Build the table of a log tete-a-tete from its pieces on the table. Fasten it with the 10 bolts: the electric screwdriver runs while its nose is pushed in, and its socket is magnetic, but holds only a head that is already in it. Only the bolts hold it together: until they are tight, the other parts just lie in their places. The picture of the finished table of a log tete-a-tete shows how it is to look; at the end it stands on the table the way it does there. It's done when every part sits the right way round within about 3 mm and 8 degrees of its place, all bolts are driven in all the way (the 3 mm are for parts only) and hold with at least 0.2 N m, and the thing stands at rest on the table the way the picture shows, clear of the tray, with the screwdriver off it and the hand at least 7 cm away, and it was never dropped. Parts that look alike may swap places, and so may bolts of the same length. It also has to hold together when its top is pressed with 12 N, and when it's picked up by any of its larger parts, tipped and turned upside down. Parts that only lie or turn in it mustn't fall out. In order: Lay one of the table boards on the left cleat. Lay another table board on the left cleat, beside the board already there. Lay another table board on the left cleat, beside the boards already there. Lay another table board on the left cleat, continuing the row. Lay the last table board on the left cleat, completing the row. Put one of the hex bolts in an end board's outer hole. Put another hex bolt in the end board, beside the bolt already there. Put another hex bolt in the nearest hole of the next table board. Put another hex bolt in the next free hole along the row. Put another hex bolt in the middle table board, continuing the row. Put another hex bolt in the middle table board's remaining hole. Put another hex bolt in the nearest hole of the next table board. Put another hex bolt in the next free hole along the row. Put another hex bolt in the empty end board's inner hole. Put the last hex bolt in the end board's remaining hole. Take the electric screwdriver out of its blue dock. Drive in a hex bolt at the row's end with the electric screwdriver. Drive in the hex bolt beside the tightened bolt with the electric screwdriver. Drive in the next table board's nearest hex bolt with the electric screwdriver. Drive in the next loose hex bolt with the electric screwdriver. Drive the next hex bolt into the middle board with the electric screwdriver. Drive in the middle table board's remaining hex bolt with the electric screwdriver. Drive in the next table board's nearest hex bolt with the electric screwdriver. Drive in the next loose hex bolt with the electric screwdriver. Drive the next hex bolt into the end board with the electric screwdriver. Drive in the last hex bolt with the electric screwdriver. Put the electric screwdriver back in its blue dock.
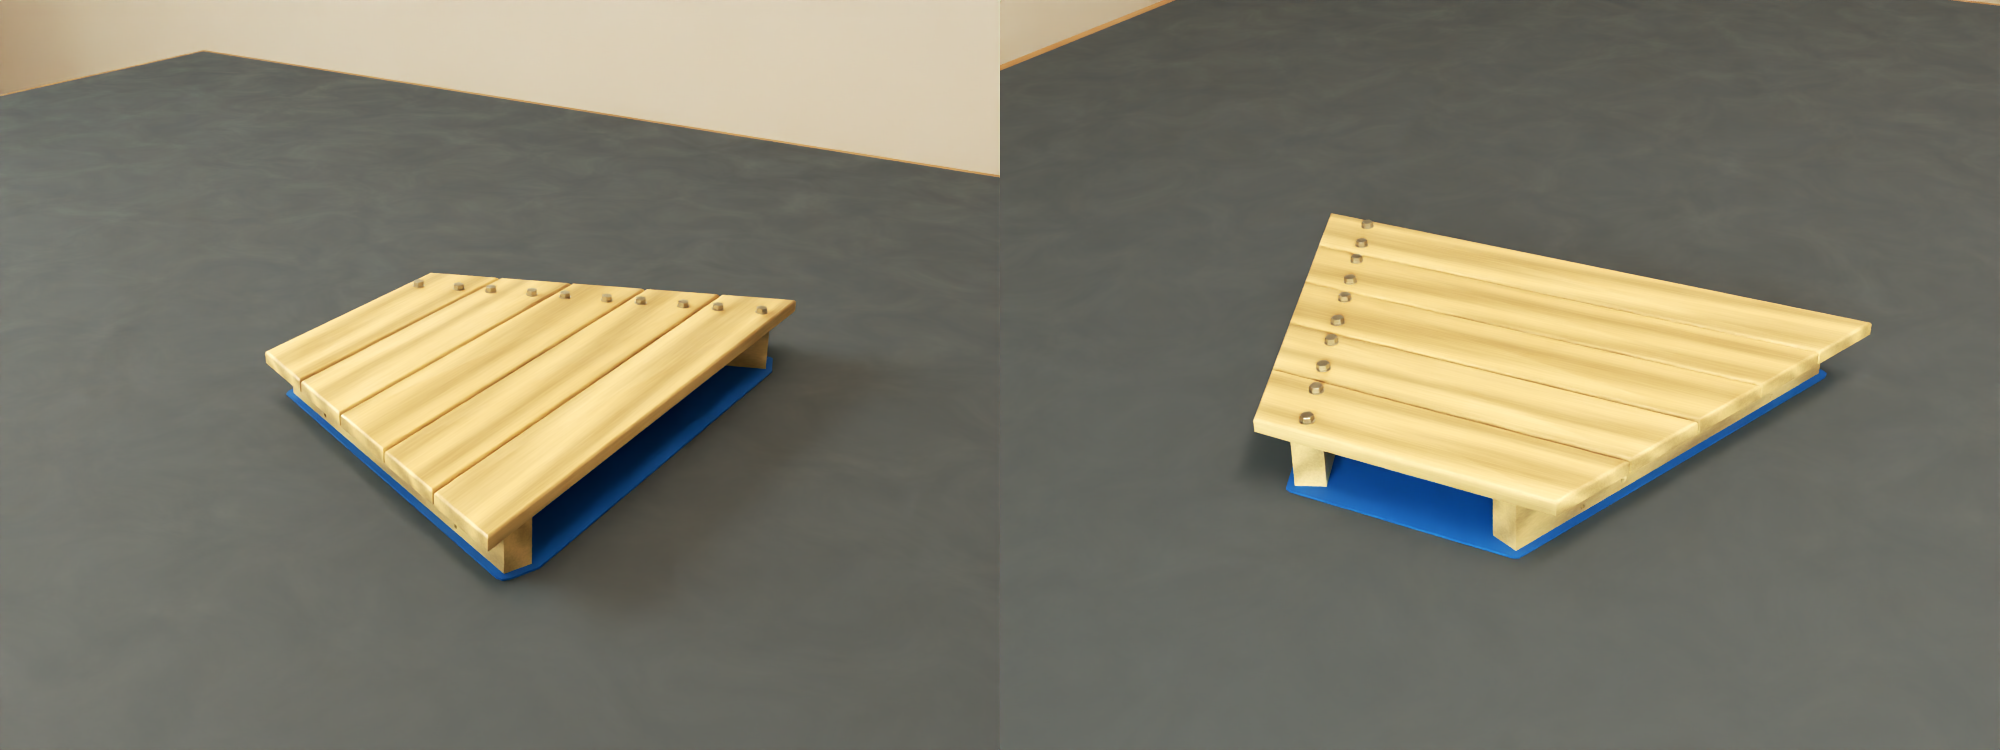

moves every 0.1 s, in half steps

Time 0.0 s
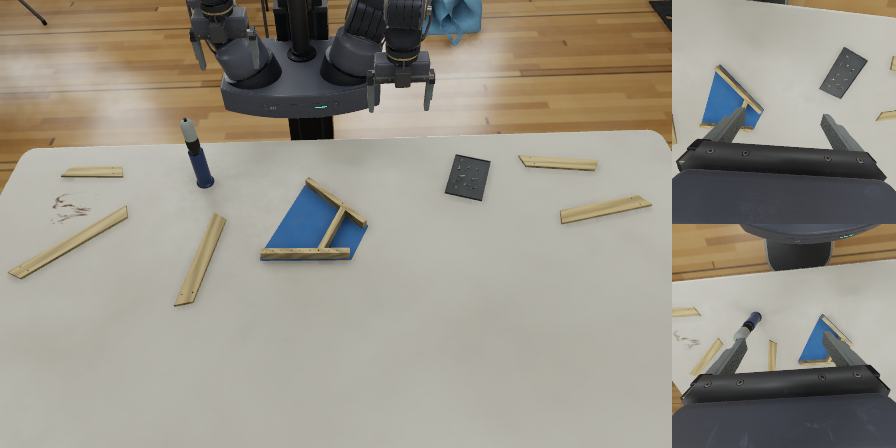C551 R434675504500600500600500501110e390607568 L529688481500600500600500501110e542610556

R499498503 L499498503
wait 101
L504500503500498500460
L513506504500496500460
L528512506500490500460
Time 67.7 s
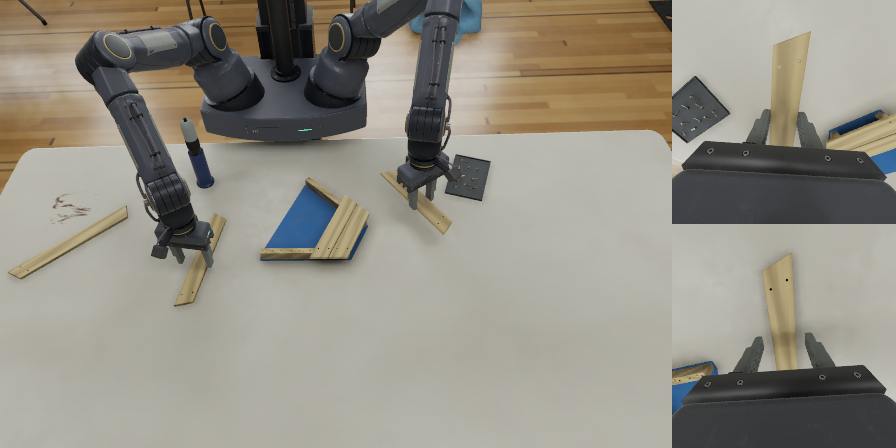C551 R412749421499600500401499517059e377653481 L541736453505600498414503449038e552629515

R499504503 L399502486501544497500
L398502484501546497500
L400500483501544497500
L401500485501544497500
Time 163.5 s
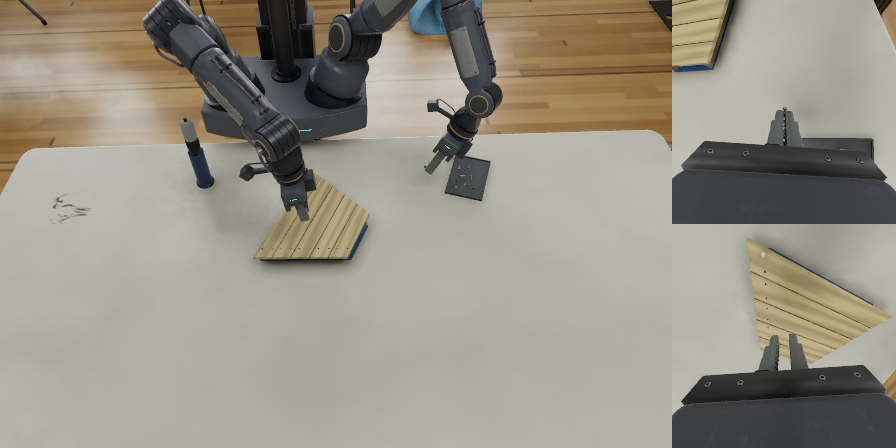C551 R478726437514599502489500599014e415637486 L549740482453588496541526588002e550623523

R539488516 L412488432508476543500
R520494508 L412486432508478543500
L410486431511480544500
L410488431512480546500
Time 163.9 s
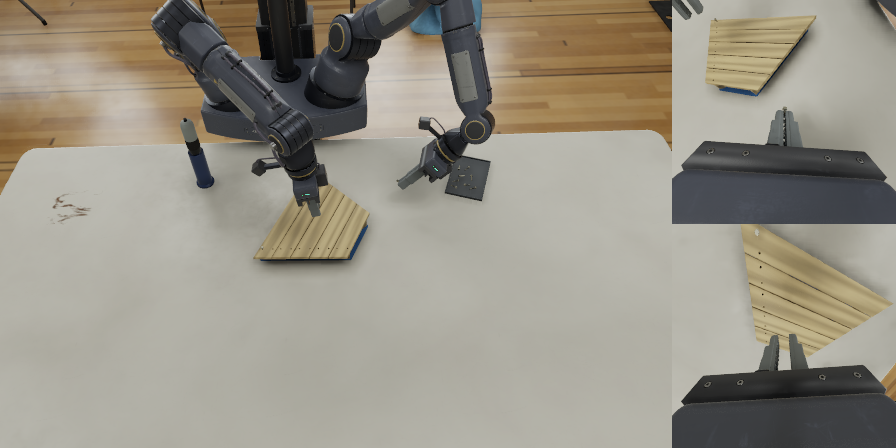C551 R482725439514599501489500599014e419637487 L532737469431573494520527594002e552630513

L409488430514482545500
L410488431515482544500
L411488435516484546500
L413488438516488546500
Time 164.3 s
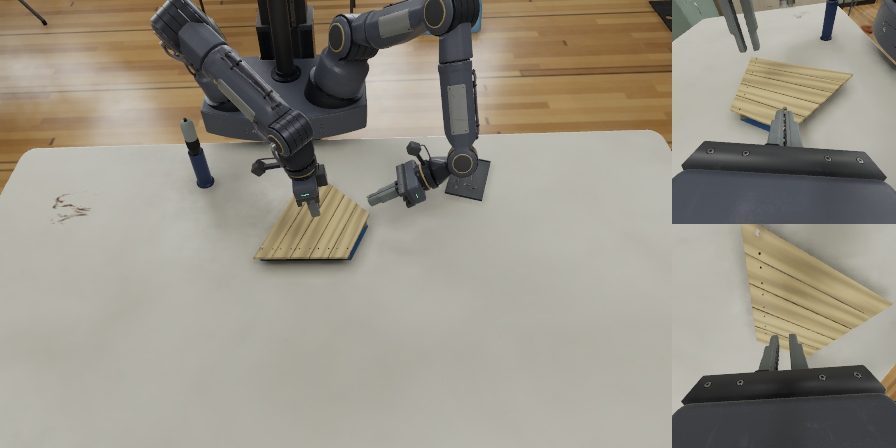C551 R482725439514599501489500599014e419637487 L510735453410544491499516599002e554642503

R499498503 L414486440517490543500
L412488441518490540500
L417492450514492533500
L423496463510496524500
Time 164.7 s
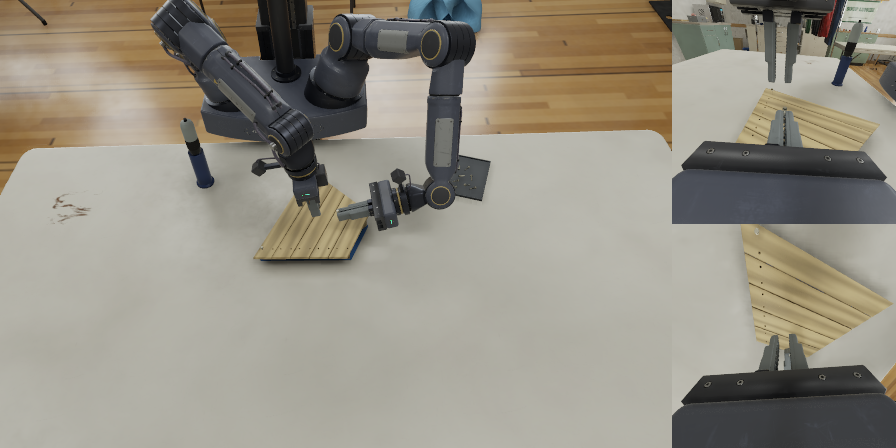C551 R482725439514599502489500599014e419637487 L492733441402519490491502600002e553656492

L433500478505498511500
L447504488502498504500
L463502494
L479502497500500500500
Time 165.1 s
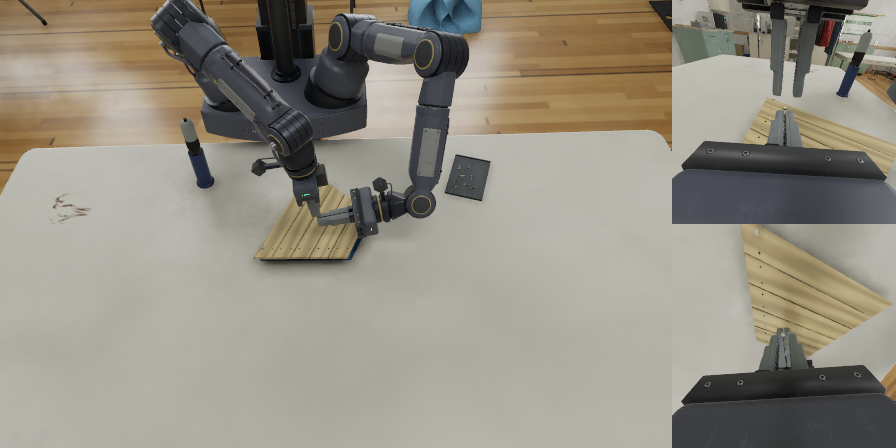C551 R482725439514599502489500599014e419637487 L482733439402516490490500599002e550659488

L489500501
hold
hold
hold
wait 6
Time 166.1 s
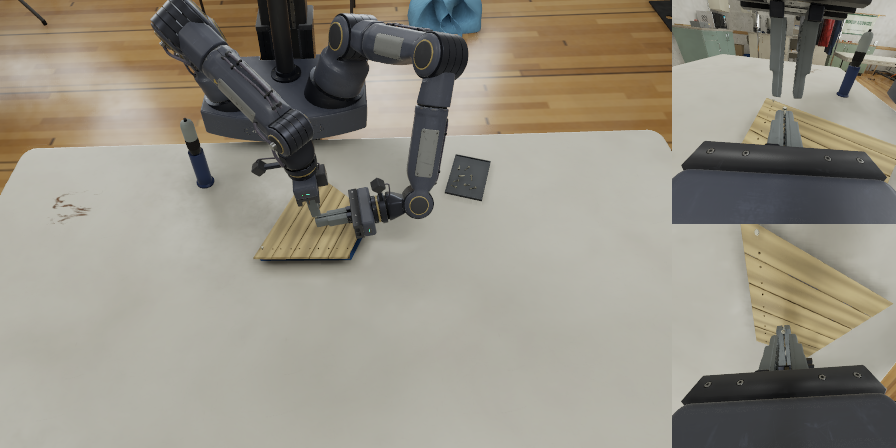C551 R482725439514599502489500599014e419637487 L481734439402516490490500599002e549660488

R499506503
R501514502
R503520501
R505520502
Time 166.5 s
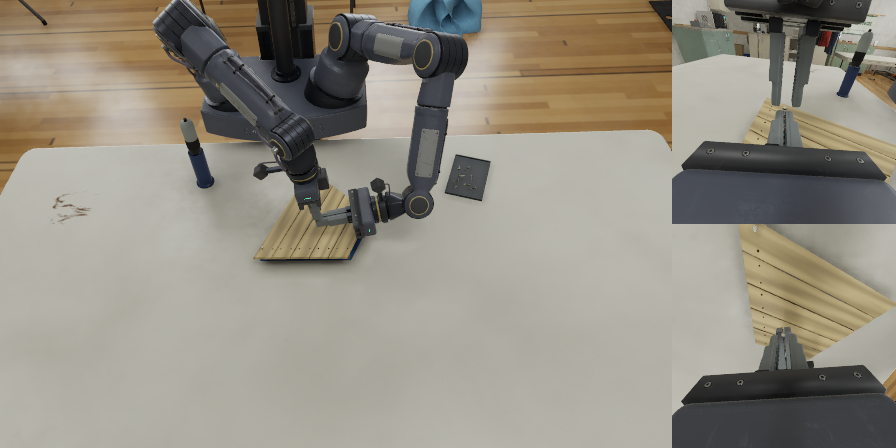C551 R483728439514599502489500599014e420639486 L481734439402516490490500599002e549660488

R504516503
R499508503
hold
R499500503
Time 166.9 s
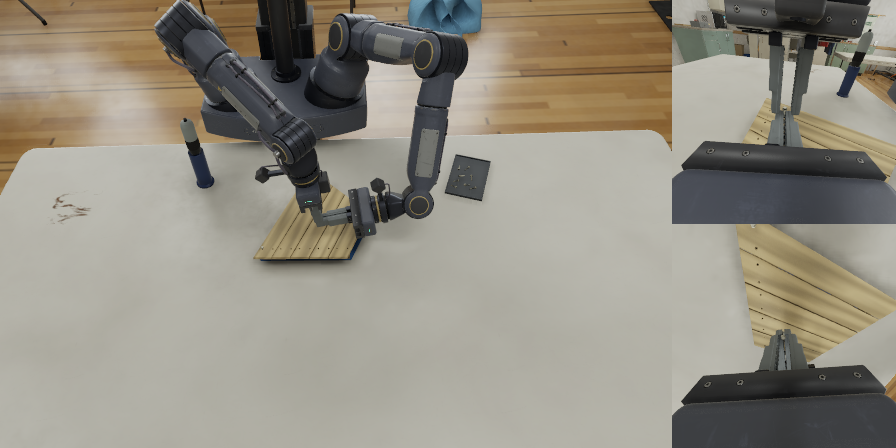C551 R483730439514599502489500599014e421640485 L481734439402516490490500599002e549660488

R499500503499500498486
hold
R498498501500500500500
hold
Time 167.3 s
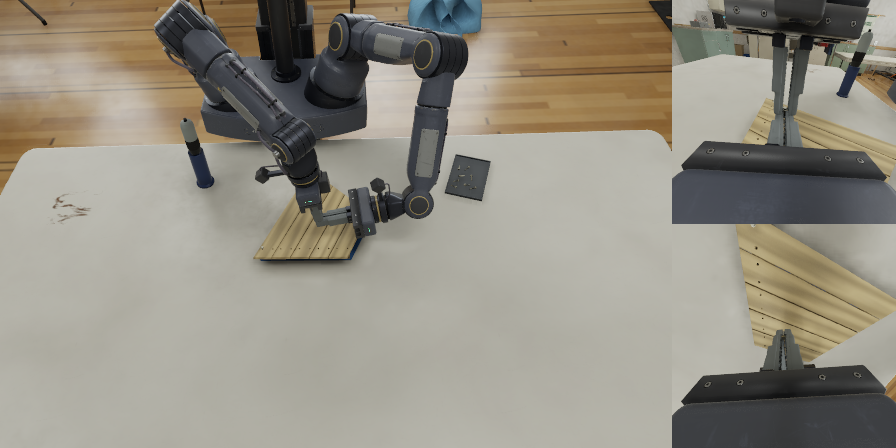C551 R483730439515599501490500599006e421640485 L481734439402516490490500599002e549660488

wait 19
L498498501500500500515
L498498501500500500508
hold
hold
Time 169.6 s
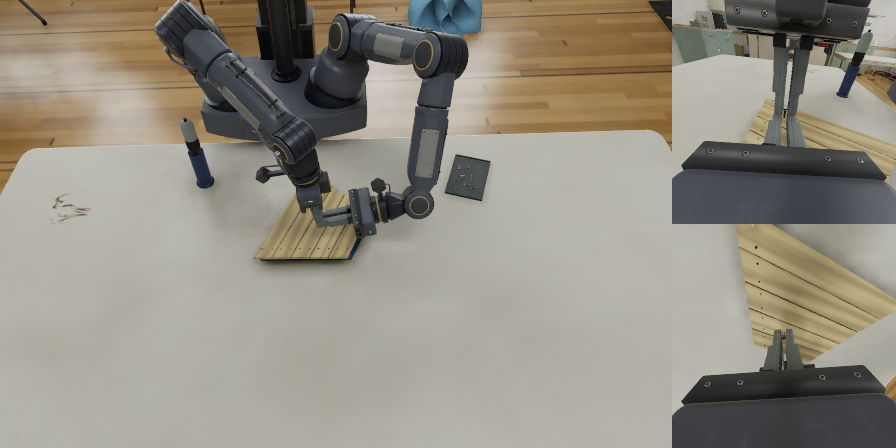C551 R484730439515599501489500599006e421640485 L481734439402515490490500600014e549660488

hold
hold
hold
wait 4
L504498503
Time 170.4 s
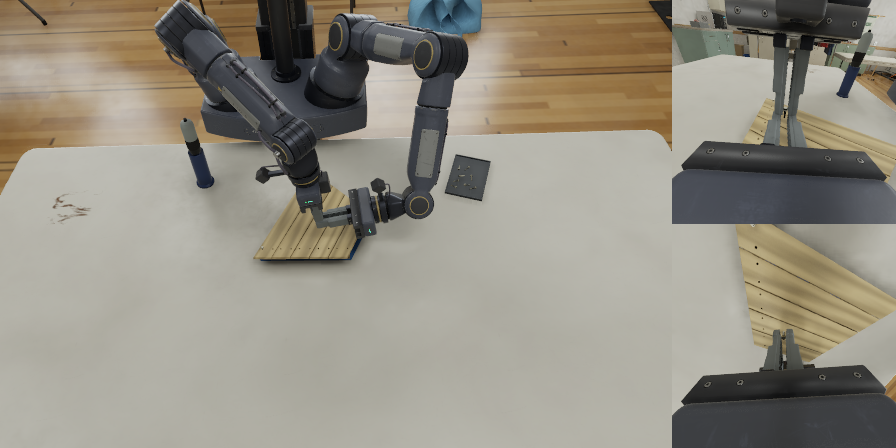C551 R484730439515599501489500599006e421640485 L481734439402515490490500600009e549660488

L513496503
L528496506
R496498502 L542494512500500496503
R487500497 L558496522502500490500
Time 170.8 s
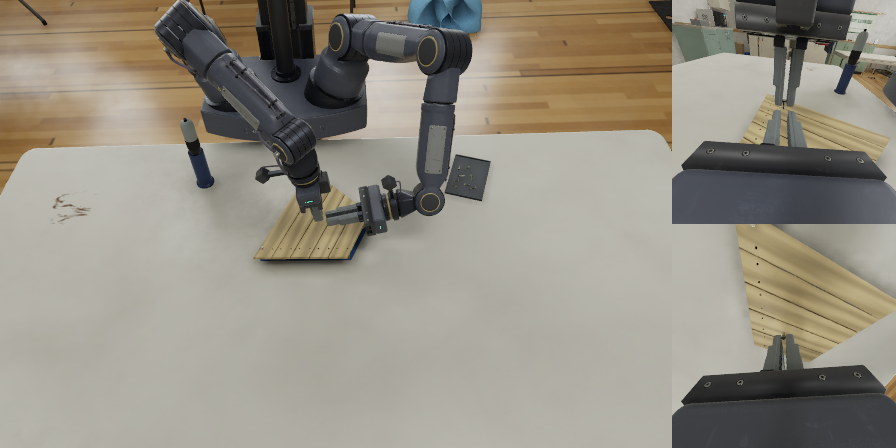C551 R483730439515599502489500599006e421640485 L489733440402518490490500599009e551658490

R476504492 L569498530504500482500
R457508486 L580504543508498471500
R441512480 L582506553509498464500
R429512475 L586508560510498457500
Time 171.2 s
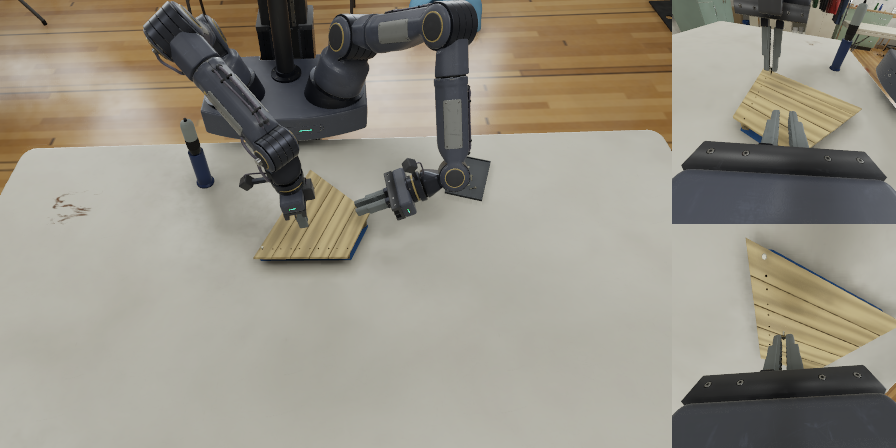C551 R473733435515599501489500599006e415640484 L507734449409539490488497599012e554648498

R428514473 L586510560512500456500
R431514474 L589510561512498456500
R437516478 L591510562511498454500
R452520484 L591510566511498454500
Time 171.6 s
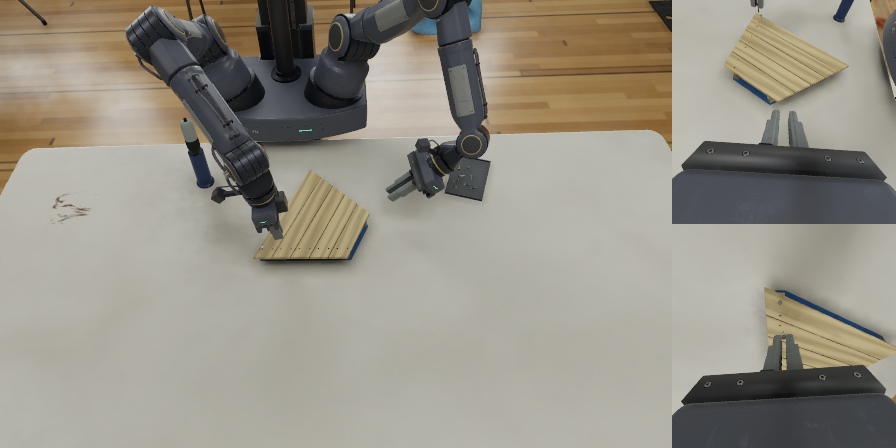C551 R459736430515599502489500599006e407641483 L527736462427568492485495599012e551634507

R469526491 L591508566511496454500
R486522498 L592508563510496453500
R494512501 L593506561510496453500
R498506501 L593506561510496453500
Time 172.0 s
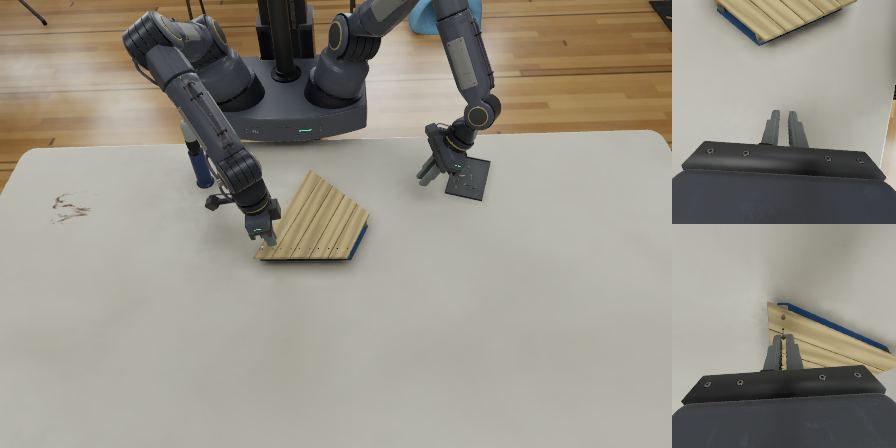C551 R457740429515599502489500599006e405643481 L548738475454589495479494598012e546625515

L597506563510496453500
L594504562508496453500
L590504560507494456500
L583510554506494459500
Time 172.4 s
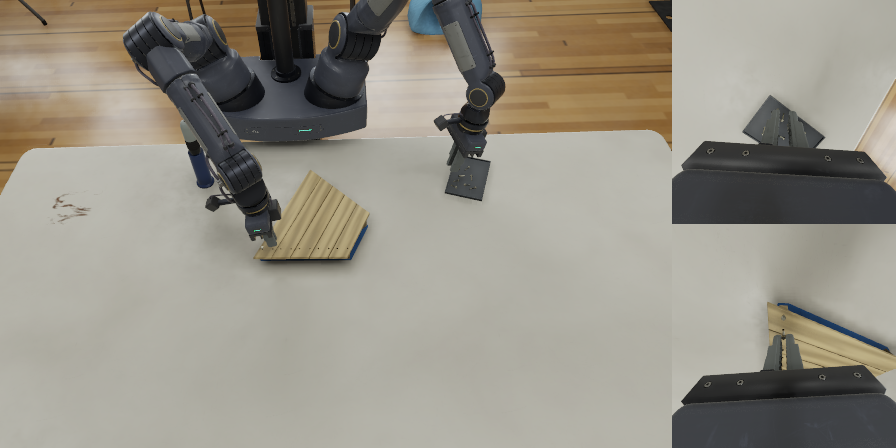C551 R457741429515599502489500599006e405643481 L568740487485599498474498596012e542619521

L566518543505496466500
L543526528504498478500
L523532515503500487500
L509528509
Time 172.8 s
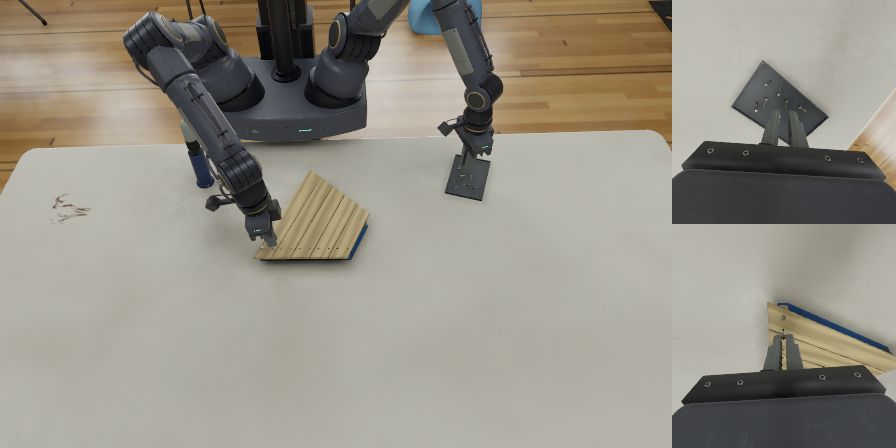C551 R457741429515599502489500599006e405643481 L577746492499600501472499596012e542621518

L499518503
L498508501
hold
hold
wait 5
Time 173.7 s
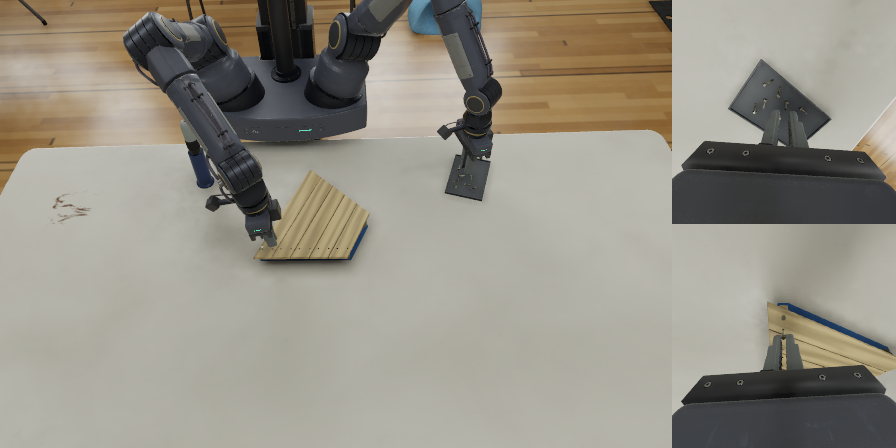C551 R457741429515599502489500599006e405643481 L577748492500600500472499596012e543622517

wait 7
R498500501
R500504500
R501508502
R501510502
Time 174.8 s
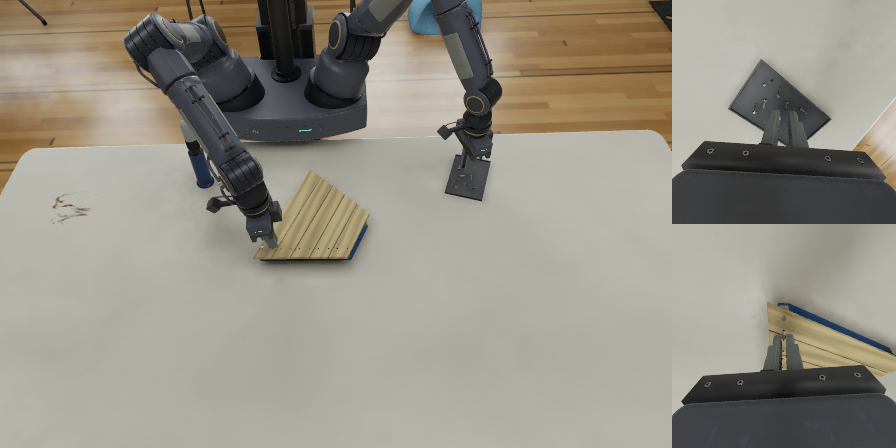C551 R457742429515599502489500599006e405644481 L577748492500600500472499596012e543622517

R501508502
hold
R498500501
R498500501
R498502501
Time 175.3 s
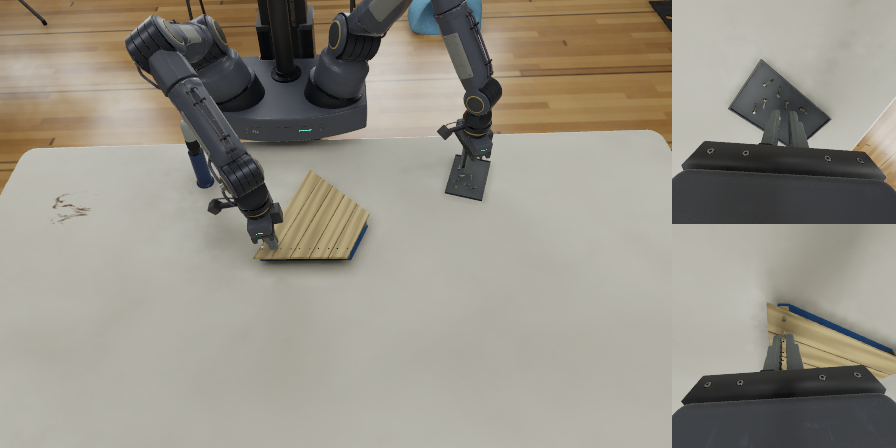C551 R457743429514599502489500599006e406645480 L577748492500600500472499596012e543622517

hold
R498502501
hold
R498504501
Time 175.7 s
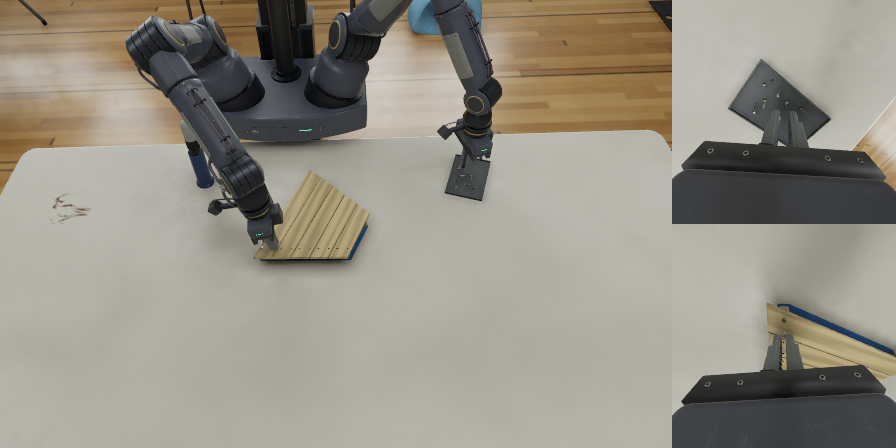C551 R457744429514599502489500599006e406645480 L577748492500600500472499596012e543622517

R498504501
R499504503
R499504503
hold
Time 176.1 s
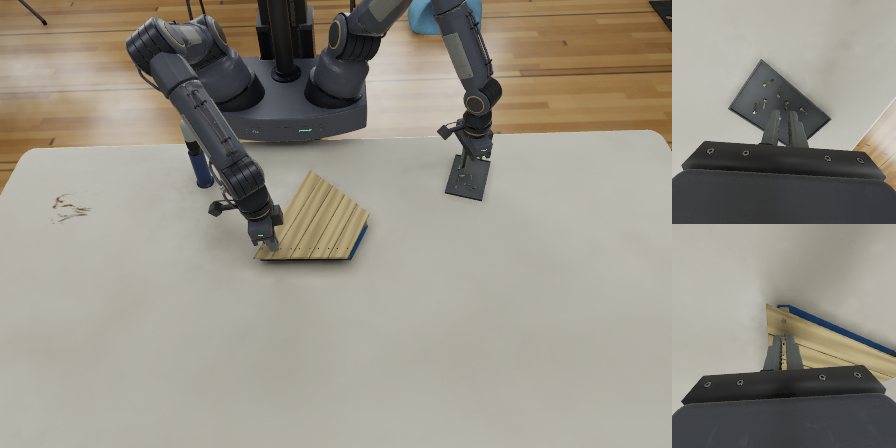C551 R457745429515599501490500599006e406646480 L577748492500600500472499596012e543622517

hold
hold
hold
hold
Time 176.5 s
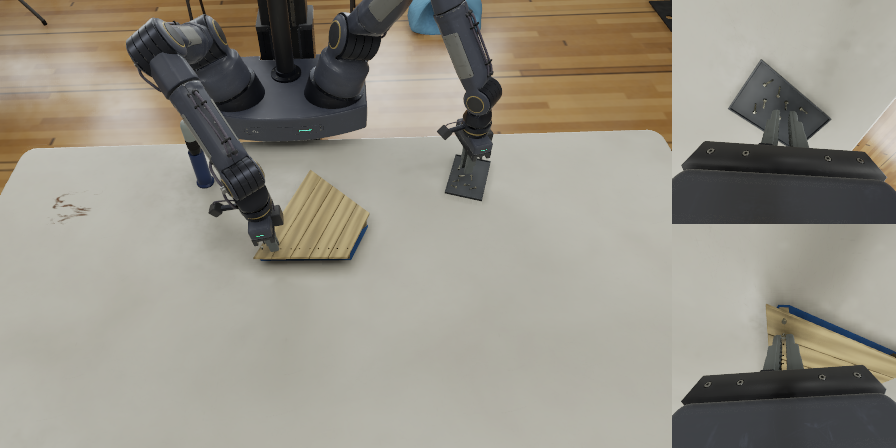C551 R457745429514599501489500599006e406646480 L577748492500600500472499596012e543622517

hold
hold
hold
hold
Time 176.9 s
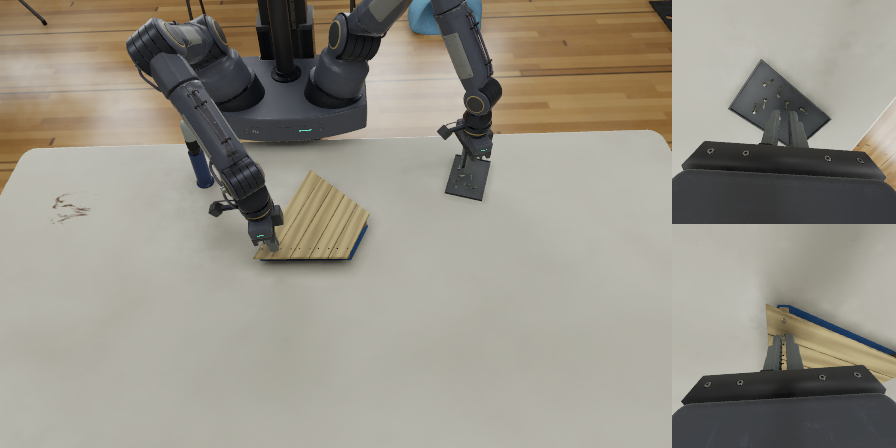C551 R457745429514599502489500599006e406646480 L577748492500600500472499596012e543622517

hold
hold
hold
hold
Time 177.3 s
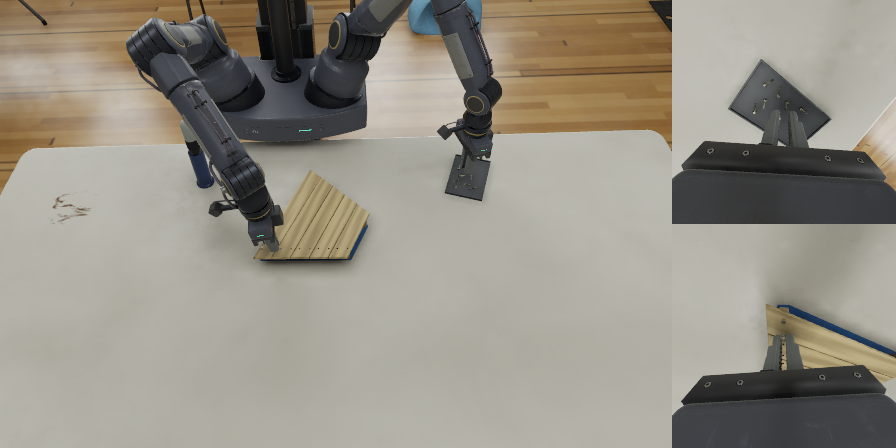C551 R457745429514599502489500599006e406646480 L577748492500600500472499596012e543622517

hold
hold
hold
hold
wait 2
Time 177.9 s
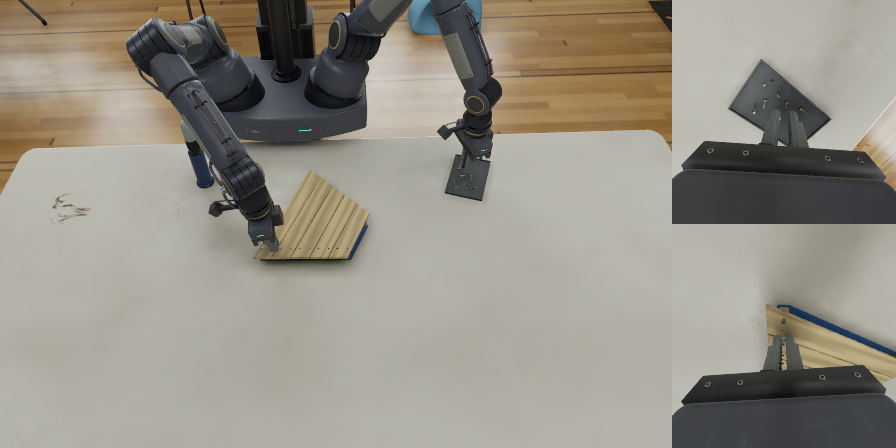C551 R457745429514599502489500599006e406646480 L577748492500600500472499596012e543622517

hold
hold
hold
hold
hold
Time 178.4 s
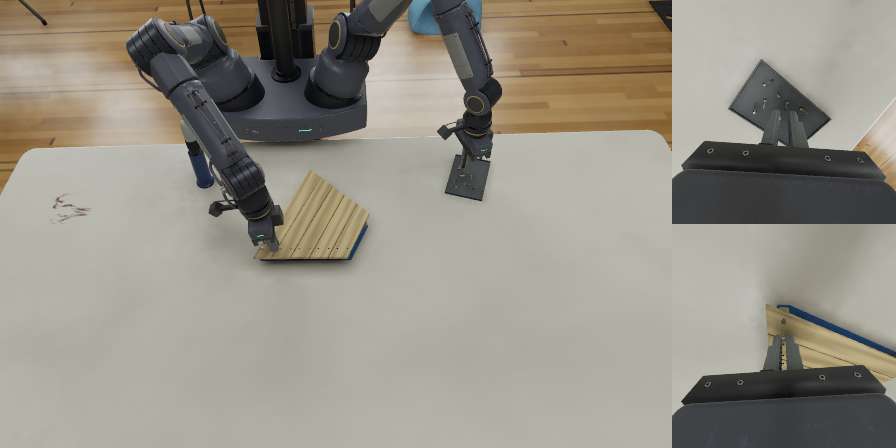C551 R457745429514599502489500599006e406646480 L577748492500600500472499596012e543622517

hold
hold
hold
hold
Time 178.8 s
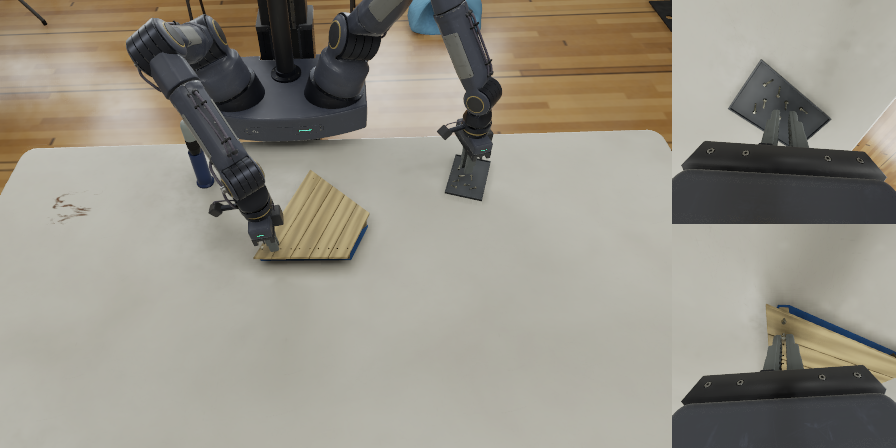C551 R457745429514599502489500599006e406646480 L577748492500600500472499596012e543622517

hold
hold
hold
hold
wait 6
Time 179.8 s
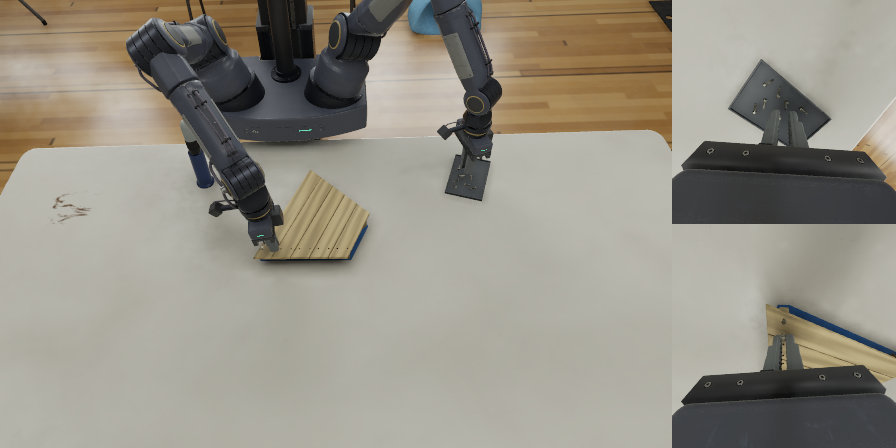C551 R457745429514599502489500599006e406646480 L577748492500600500472499596012e543622517

hold
hold
hold
hold
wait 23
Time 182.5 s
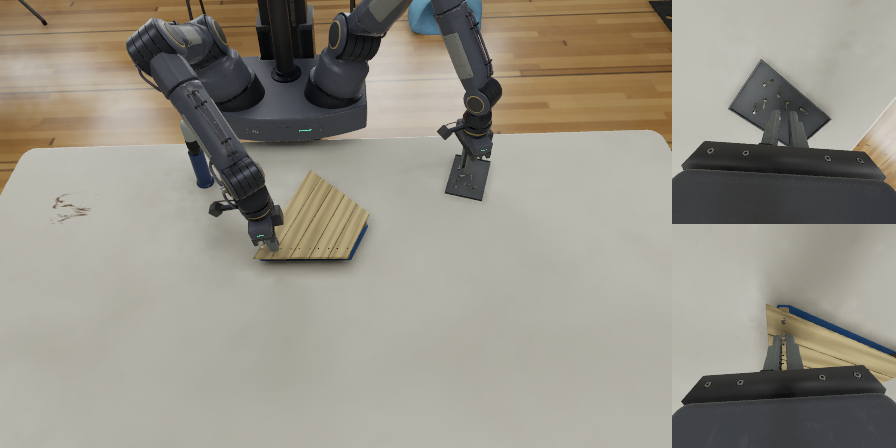C551 R457745429514599502489500599006e406646480 L577748492500600500472499596012e543622517

hold
hold
hold
hold
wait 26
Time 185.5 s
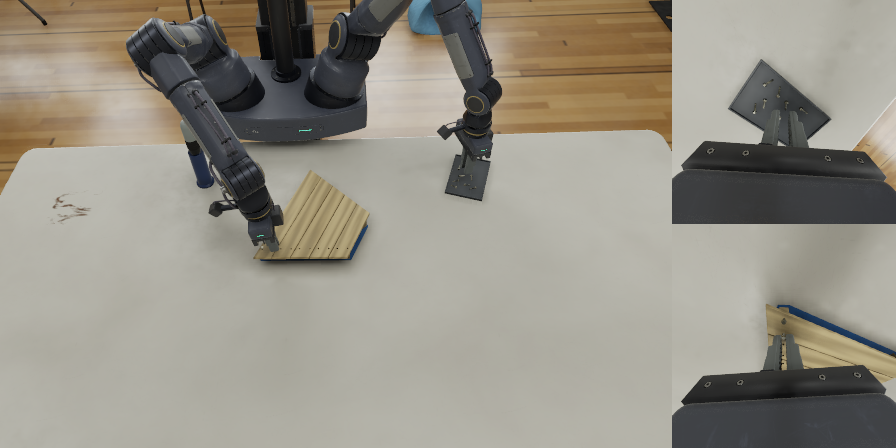C551 R457745429514599502489500599006e406646480 L577748492500600500472499596012e543622517

hold
hold
hold
hold
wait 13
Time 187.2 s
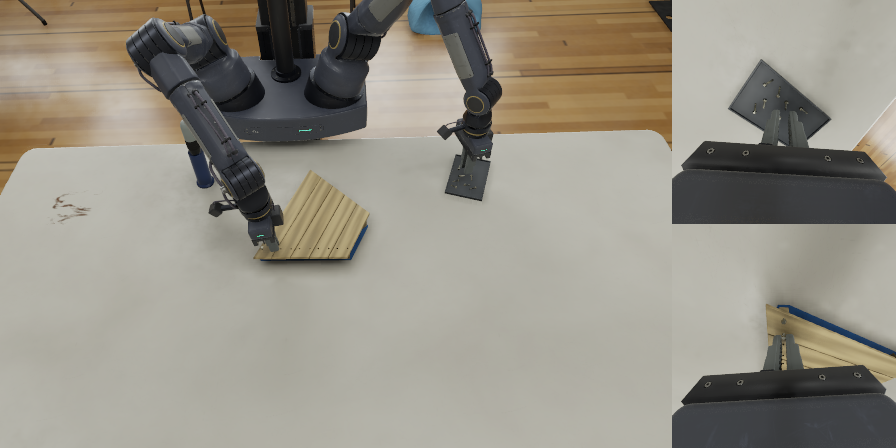C551 R457745429514599502489500599006e406646480 L577748492500600500472499596012e543622517

hold
hold
hold
hold
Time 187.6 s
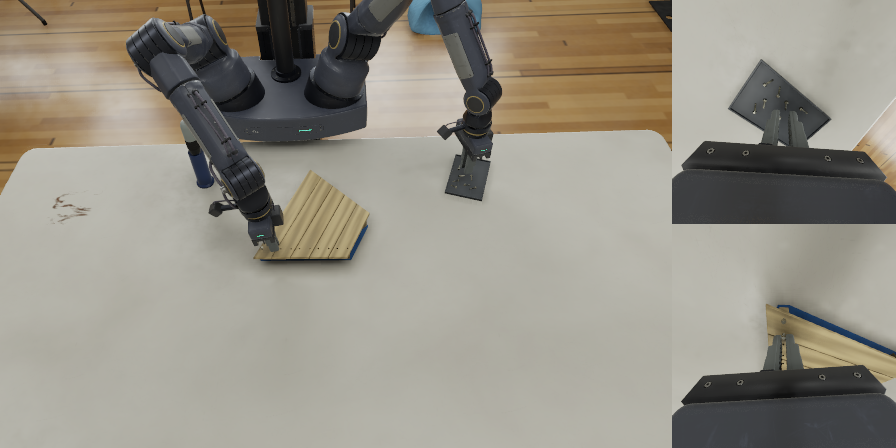C551 R457745429514599502489500599006e406646480 L577748492500600500472499596012e543622517

hold
hold
hold
hold
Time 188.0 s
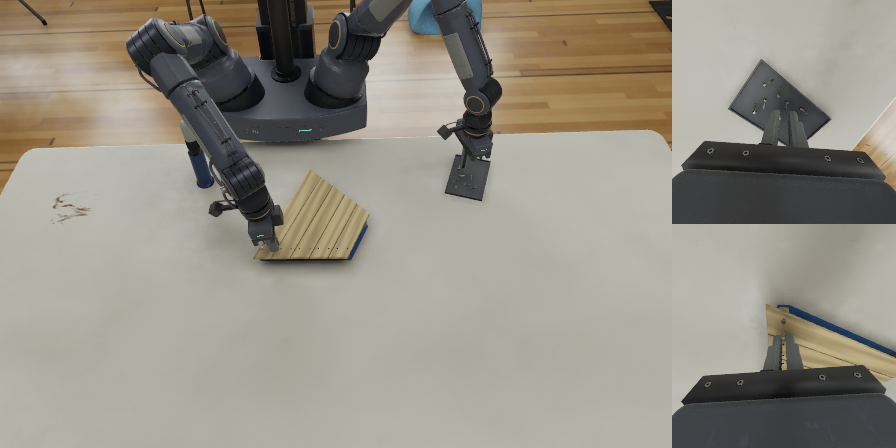C551 R457745429514599502489500599006e406646480 L577748492500600500472499596012e543622517

hold
hold
hold
hold
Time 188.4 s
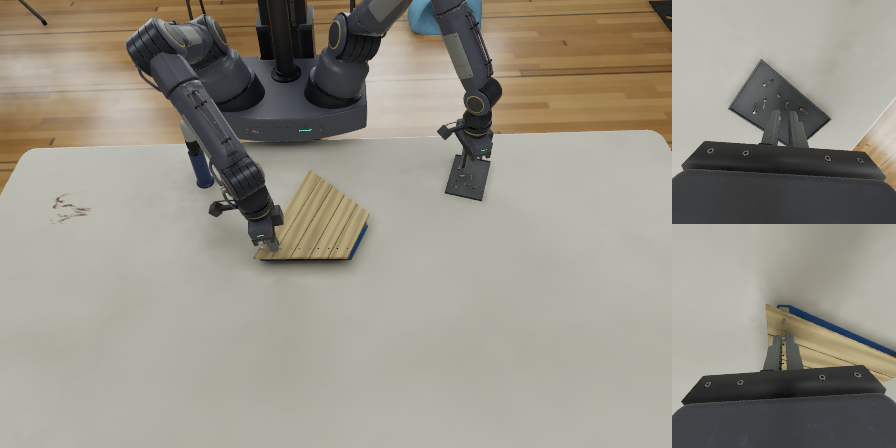C551 R457745429514599502489500599006e406646480 L577748492500600500472499596012e543622517

hold
hold
hold
hold
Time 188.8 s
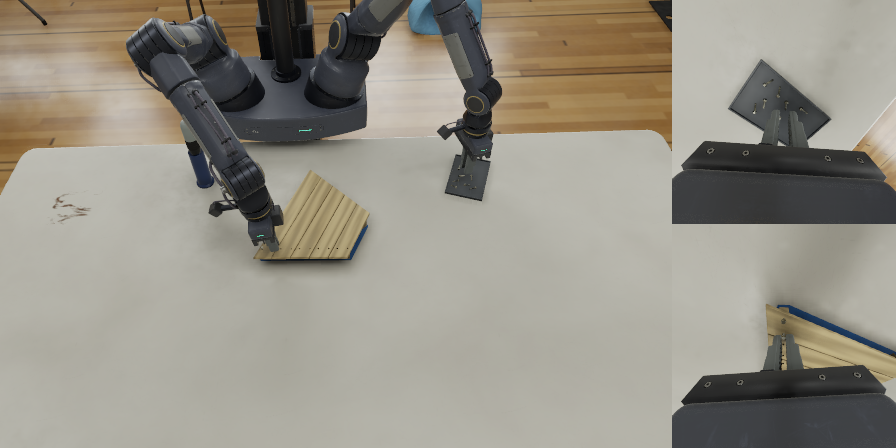C551 R457745429514599502489500599006e406646480 L577748492500600500472499596012e543622517

hold
hold
hold
hold
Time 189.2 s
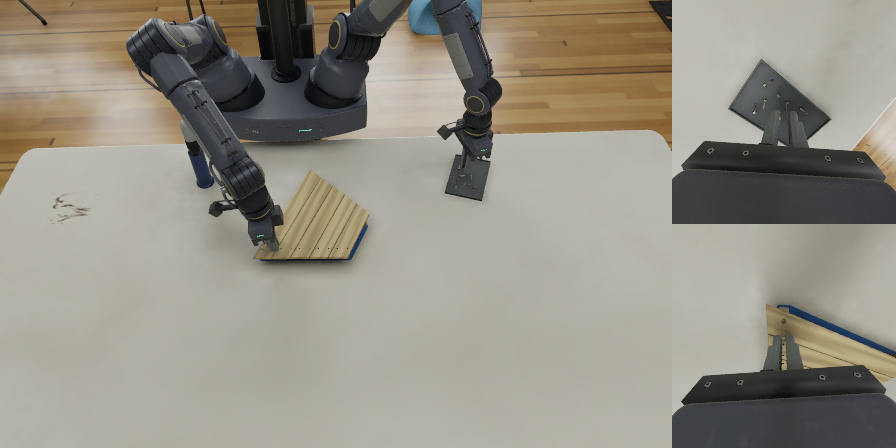C551 R457745429514599502489500599006e406646480 L577748492500600500472499596012e543622517

hold
hold
hold
hold
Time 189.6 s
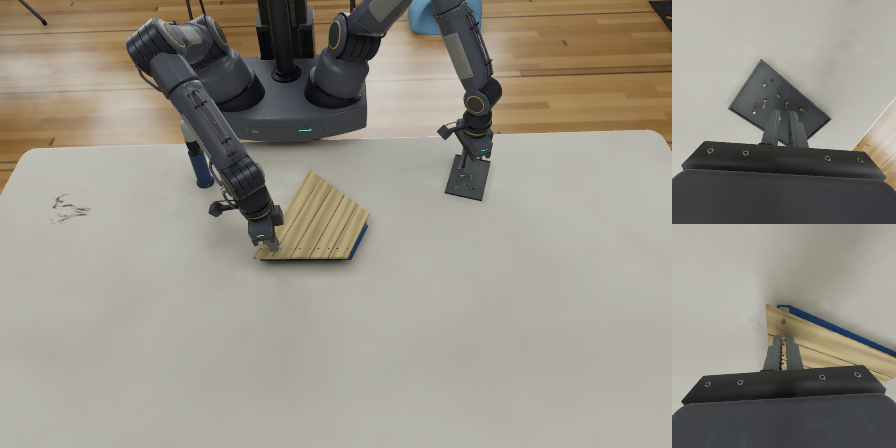C551 R457745429514599502489500599006e406646480 L577748492500600500472499596012e543622517

hold
hold
hold
L496500502499502498500
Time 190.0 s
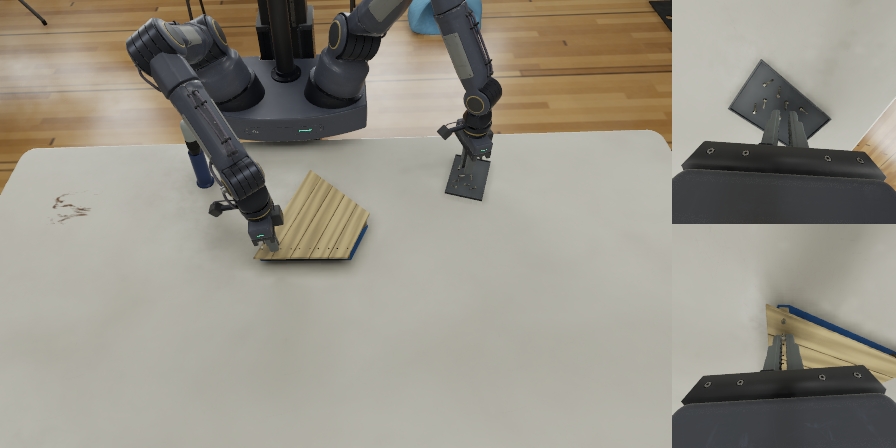C551 R457745429514599502489500599006e406646480 L577748492500600500473500596012e543622517

L496506502499506498500
L499508503500510500500
L501510502500512500500
L498508501500512500500
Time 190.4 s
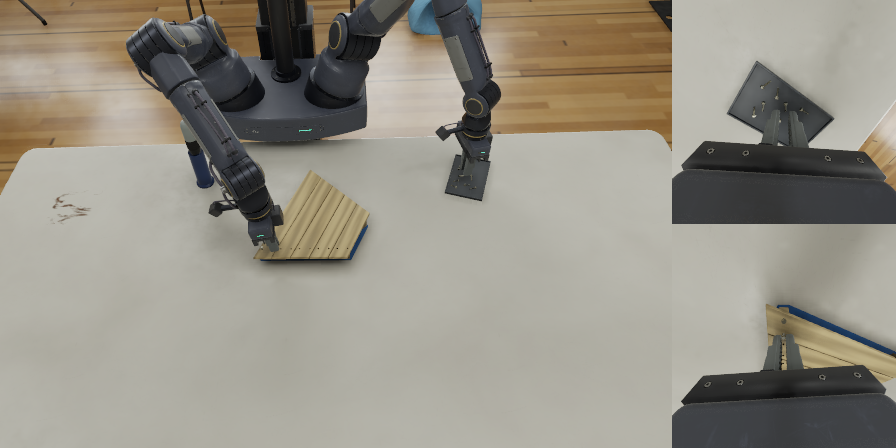C551 R457745429514599502489500599006e406646480 L577749492500600500479500598012e545623516

L497508504500512500500
L499508503500510500500
L498508501
R498500501 L498508501
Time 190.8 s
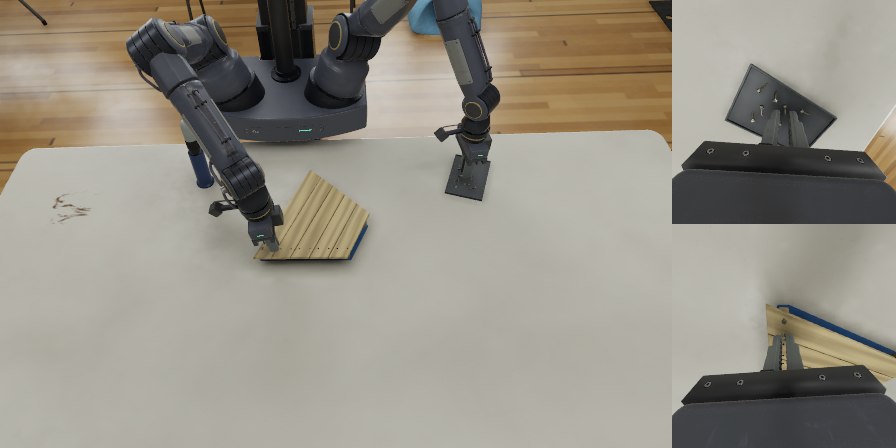C551 R457745429514599502489500599006e406646480 L577752492500600501485499599012e546625515

L499506503
L499506503
L498504501
L498502501
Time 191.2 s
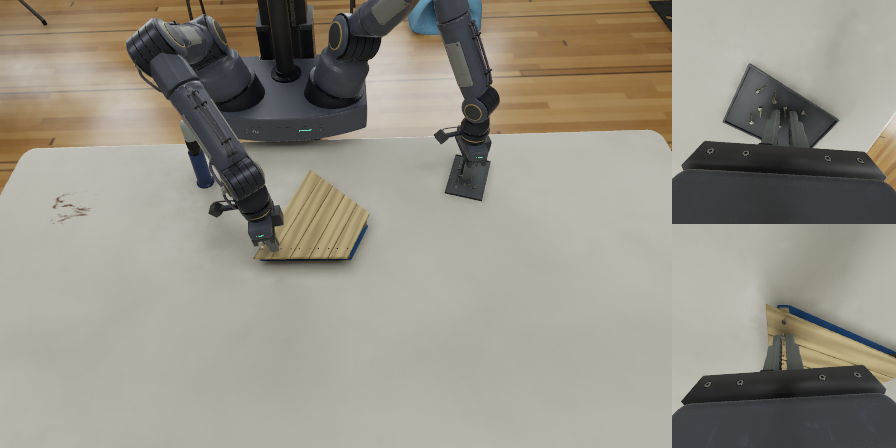C551 R457745429514599502489500599006e406646480 L577753492500600500485500599012e547626514

L498502501
L498502501
L498502501
L499502503
